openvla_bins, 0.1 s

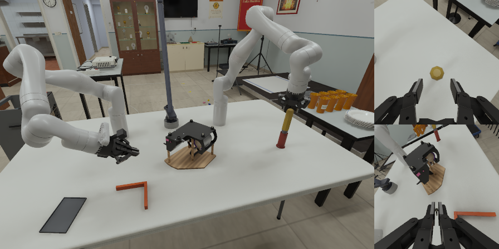R -217 109 762, 67 29 69, 28 76 -59, 6. L 520 -84 952, 26 55 80, 86 24 -45, 55. Camera 1410, -1 -87 -49

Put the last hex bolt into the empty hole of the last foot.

141 120 134 127 130 114 0 128 128 128 128 128 128 163
